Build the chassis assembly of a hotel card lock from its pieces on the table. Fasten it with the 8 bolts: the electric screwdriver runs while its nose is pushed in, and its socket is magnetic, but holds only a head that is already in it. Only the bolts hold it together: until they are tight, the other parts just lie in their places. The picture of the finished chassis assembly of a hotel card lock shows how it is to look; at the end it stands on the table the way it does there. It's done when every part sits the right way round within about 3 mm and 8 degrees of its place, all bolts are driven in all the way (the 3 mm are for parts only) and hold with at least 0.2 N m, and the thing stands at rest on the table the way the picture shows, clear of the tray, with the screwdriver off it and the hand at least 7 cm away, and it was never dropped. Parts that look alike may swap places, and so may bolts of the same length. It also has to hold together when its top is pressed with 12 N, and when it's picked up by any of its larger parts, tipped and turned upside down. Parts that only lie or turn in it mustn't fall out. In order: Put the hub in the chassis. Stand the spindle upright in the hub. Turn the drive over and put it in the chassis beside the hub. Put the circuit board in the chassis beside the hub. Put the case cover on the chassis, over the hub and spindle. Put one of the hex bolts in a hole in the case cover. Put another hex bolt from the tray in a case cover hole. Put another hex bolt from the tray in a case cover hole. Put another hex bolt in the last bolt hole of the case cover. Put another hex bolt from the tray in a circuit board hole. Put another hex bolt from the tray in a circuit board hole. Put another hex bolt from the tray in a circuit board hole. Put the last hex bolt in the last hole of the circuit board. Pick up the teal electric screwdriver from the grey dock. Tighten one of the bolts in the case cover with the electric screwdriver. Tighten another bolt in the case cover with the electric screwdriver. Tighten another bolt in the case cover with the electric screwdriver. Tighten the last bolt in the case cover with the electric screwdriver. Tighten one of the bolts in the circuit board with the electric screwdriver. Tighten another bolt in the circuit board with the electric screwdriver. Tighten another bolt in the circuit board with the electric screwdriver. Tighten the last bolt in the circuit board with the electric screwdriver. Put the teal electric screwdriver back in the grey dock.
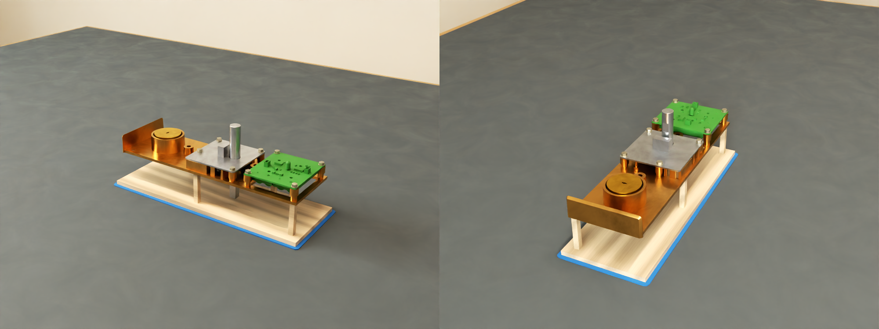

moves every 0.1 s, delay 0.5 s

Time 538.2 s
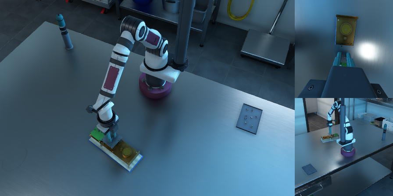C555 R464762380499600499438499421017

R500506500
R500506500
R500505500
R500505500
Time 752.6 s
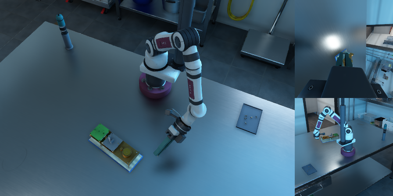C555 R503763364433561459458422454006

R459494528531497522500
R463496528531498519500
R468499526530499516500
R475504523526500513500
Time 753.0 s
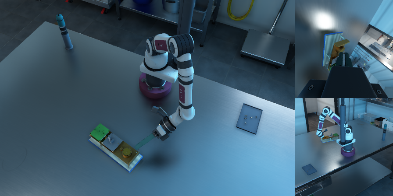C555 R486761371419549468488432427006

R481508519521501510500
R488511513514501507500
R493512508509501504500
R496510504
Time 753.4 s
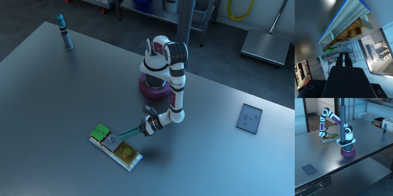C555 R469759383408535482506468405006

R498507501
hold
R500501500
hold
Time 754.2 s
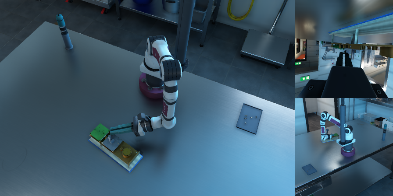C555 R461765390404526492508498400006

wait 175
R500501500500501501500
R500502500500502502500
R500503500499502502500
R500504501
R500504500500500501500
hold
R500502500
hold
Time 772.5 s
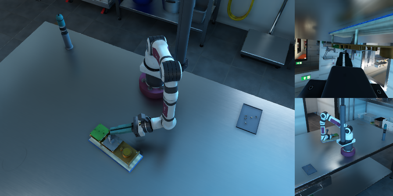C555 R461765390403524494505497400006

R499501500500501499500
R499501500
R500502500500501499500
hold
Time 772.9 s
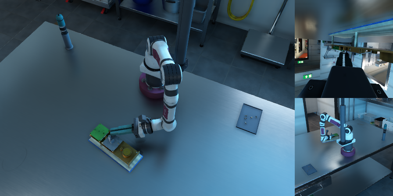C555 R461767390403523494505497400006

R500499500500500500500
hold
hold
hold
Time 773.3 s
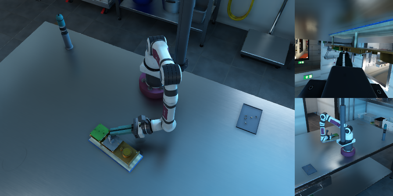C555 R461767390403524495504497400006

hold
hold
hold
hold
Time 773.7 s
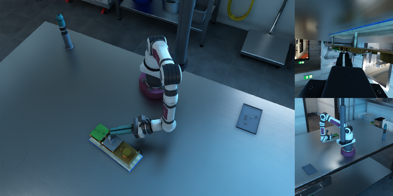C555 R461767390403524495504497400006

hold
hold
hold
hold
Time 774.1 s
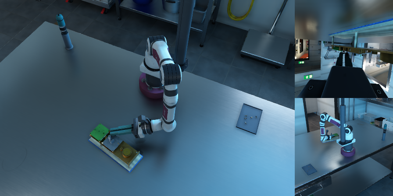C555 R461767390403524495504497400006

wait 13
R500499500500501499500
hold
R500499500500501498500
hold
R500500500
R500501500
R500502500
R500502500
R500502501500501499500
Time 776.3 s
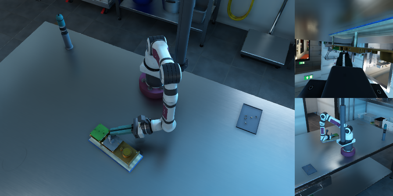C555 R461767390404526496503497400006

hold
R500501500
R500502500
hold
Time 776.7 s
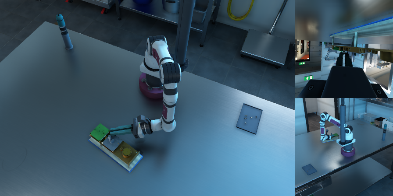C555 R461767390404526496503497400006

R500502500
hold
R500502500
R500500500
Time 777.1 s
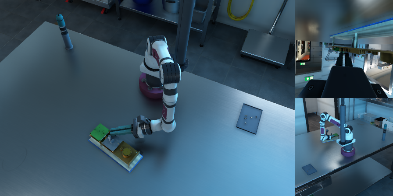C555 R461768391404527497502497400006

hold
hold
hold
hold
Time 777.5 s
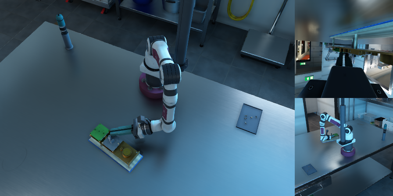C555 R461768391404526497502497400006

hold
hold
hold
hold
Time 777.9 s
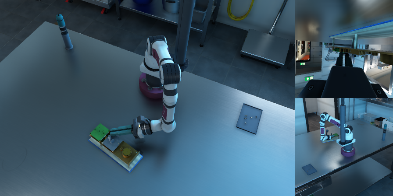C555 R461768391404527497502497400006

hold
hold
hold
hold
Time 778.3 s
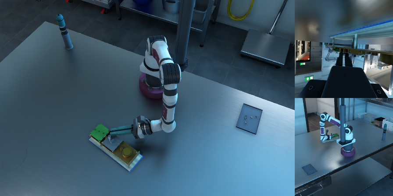C555 R461768391404527497502497400006

hold
hold
hold
R500500500500500500514
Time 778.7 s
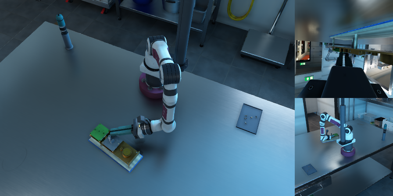C555 R461768391404527497502497400006

R500500500500501500504
hold
hold
hold
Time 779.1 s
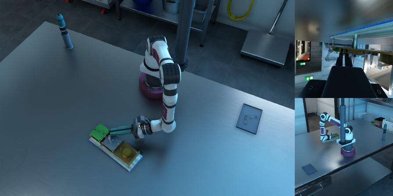C555 R461768391404527497502497400006

hold
hold
hold
hold
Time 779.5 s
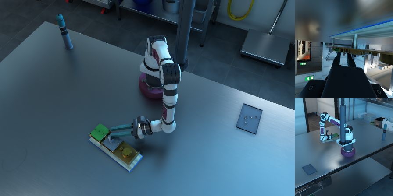C555 R461768391404527498501497400010

hold
hold
hold
hold
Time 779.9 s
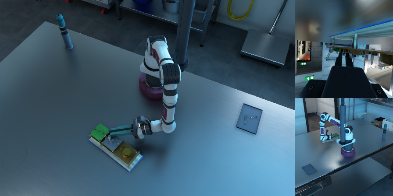C555 R461768391404527498501497400010

hold
hold
hold
hold
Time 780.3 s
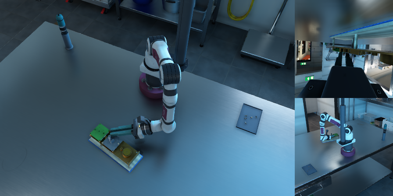C555 R461768391404527498501497400010

hold
hold
hold
hold
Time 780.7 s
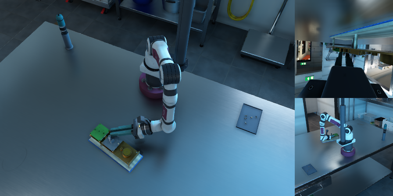C555 R461768391404527498501497400010

hold
hold
hold
hold
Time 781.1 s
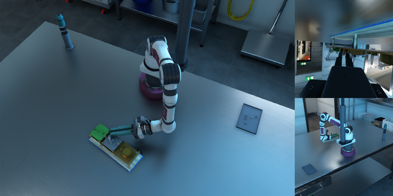C555 R461768391404527498501497400010

hold
hold
hold
hold
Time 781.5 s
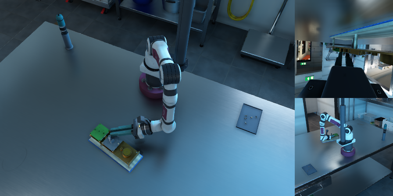C555 R461768391404527498501497400010

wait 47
R501499500
R502498500
R505497499499499500500
R507494497499499499500
R512490493497498498500
R517489488495496496500
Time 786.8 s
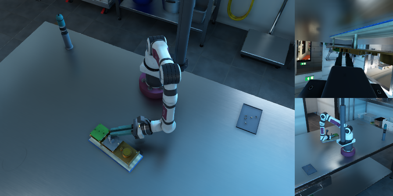C555 R461768391404527498501497400010

R523491482493494493500
R529495477491493490500
R537499473490492487500
R544502472490491486510
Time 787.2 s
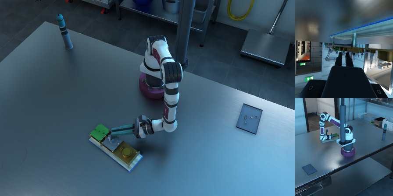C555 R464766390404528497502496400010

R548502474490491485500
R550502476491492484500
R550502480492492484500
R551503483494493483500
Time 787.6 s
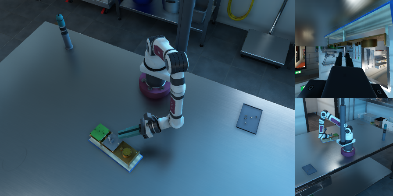C555 R474763382408537485510484402010

R553503487495493483500
R554503490496494483500
R556503493497494483500
R556502495499495483500
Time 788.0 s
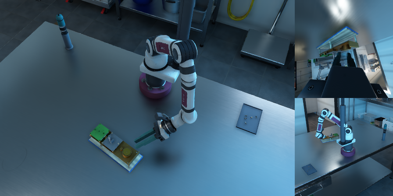C555 R497764371423554467517467407020

R557502499500495483500
R557502502501495483500
R558502507503496484500
R559501510504496485500
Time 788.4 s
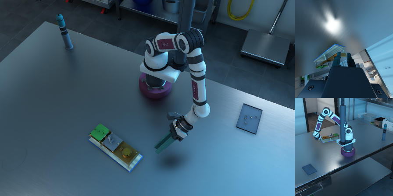C555 R519765367440568457516458411020

R559502513505497485500
R558503516506497485500
R557502519507497486500
R557501523508498487500
